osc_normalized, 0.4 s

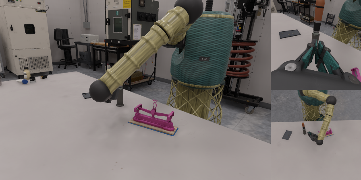R 563 -457 122, -93 -8 -35, -3 99 -15, 6. Camera 1378 -160 429, -92 -22 -32, -24 97 3

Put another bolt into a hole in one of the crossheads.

[0.283, 0.450, 0.106, 0.075, 0.376, 0.544, 0.89]
